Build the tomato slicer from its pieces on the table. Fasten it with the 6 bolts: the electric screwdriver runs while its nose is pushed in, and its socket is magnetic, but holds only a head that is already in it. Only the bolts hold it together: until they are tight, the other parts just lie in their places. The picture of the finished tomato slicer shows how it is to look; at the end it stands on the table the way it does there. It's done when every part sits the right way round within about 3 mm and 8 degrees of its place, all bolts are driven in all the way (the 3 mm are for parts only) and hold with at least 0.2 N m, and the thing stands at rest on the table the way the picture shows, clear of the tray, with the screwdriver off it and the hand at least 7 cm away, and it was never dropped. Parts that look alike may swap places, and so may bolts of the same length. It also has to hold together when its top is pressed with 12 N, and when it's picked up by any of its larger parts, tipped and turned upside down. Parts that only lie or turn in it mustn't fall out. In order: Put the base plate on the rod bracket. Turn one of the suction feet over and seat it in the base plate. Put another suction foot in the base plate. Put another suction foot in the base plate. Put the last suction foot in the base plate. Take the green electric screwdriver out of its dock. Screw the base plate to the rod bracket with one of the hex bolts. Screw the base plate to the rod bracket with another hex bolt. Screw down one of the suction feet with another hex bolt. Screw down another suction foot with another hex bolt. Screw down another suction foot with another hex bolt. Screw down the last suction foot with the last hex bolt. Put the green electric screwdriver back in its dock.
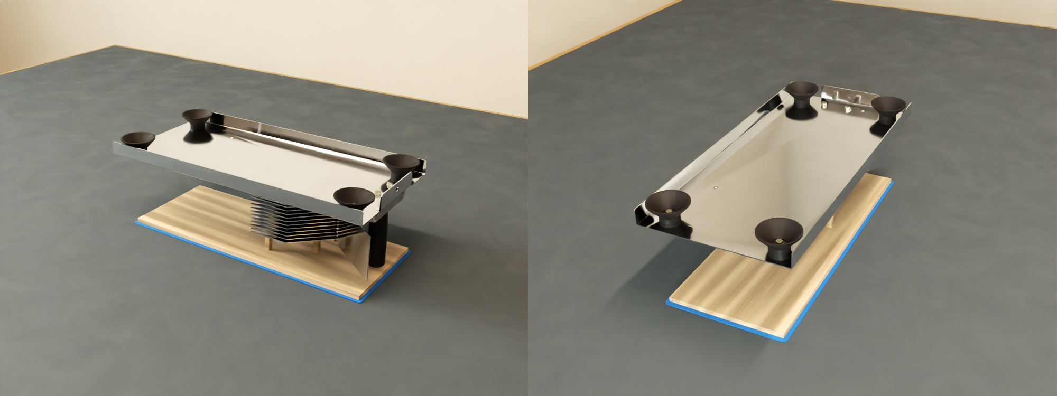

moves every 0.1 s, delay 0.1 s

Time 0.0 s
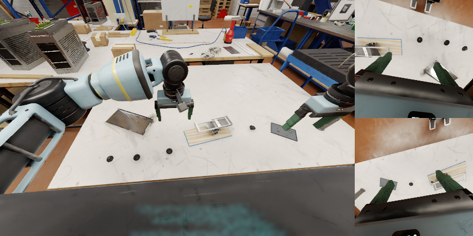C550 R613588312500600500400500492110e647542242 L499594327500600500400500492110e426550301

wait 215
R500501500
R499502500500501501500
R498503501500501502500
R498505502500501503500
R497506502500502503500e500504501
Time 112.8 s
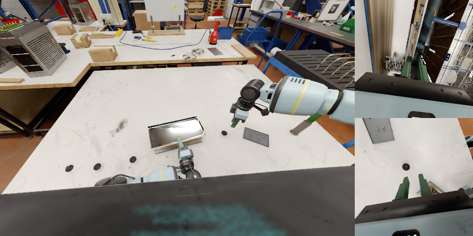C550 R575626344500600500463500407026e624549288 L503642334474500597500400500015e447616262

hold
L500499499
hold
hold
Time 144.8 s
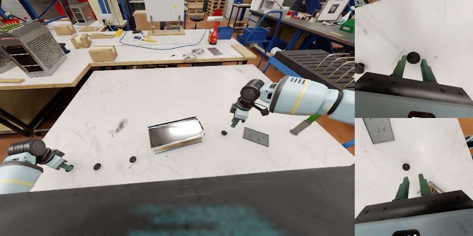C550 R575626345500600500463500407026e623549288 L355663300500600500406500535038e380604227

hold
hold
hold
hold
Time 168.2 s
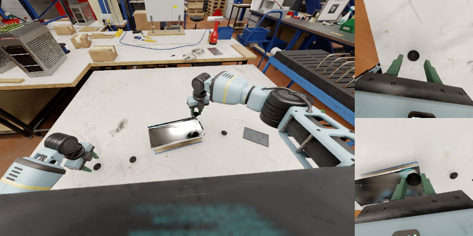C550 R529631366499600500596501527037e579562309 L394654301500600499510501600056e380603226

R500506500
R501510499
R501514499
R501515500
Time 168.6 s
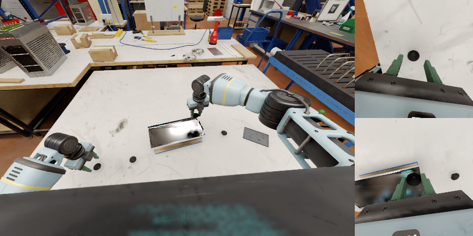C550 R529634365499600500596501527037e579563309 L394654301500600499510501600056e380603226

R500513500e496503500
R500510500
R500507500
R500505500
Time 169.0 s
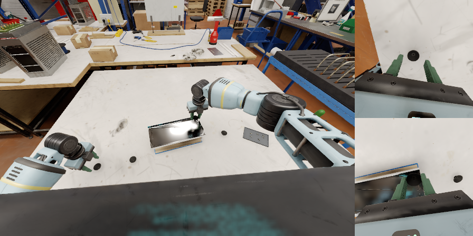C550 R529639366499600500596501527037e577565309 L394654301500600500510501600056e380603226

R499503500
hold
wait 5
R501501500
hold
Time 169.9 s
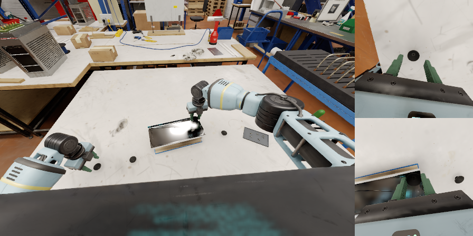C550 R529641365499600500596501527037e577566309 L394654301500600499510501600056e380603226

R500502500
hold
R500501499
hold
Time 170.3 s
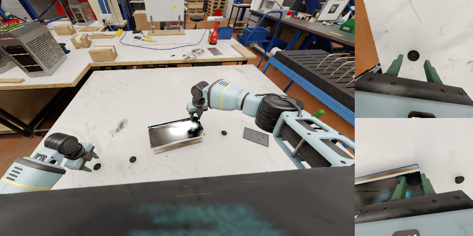C550 R529641365499600500596501527037e577566309 L394654301500600499510501600056e380603226

R500501500
hold
R500500500
hold
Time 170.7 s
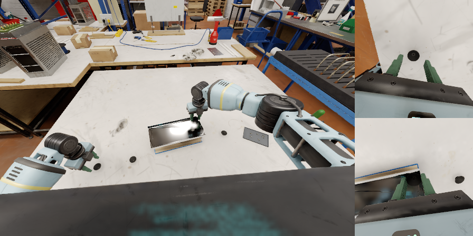C550 R529641365499600500596501527037e577566309 L394654301500600499510501600056e380603226

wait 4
R500500500500500500515
R500500500500500500509
hold
hold
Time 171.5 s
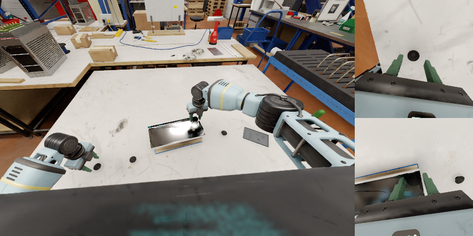C550 R529641365499600500596501527046e577566309 L394654301500600499510501600056e380603226

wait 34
R500499500 L500501500
R500497500 L500503499
R500493500 L500506499
R500487499 L500511499
R500483499 L500515500
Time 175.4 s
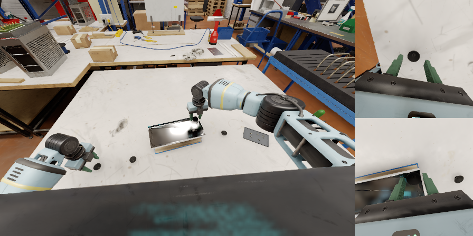C550 R529640365499600500596501527046e577566309 L394655301500600500510501600056e380604225

R500482500 L501516501
R500483500 L501514501
R500487500 L500511501
R500493500 L500507500
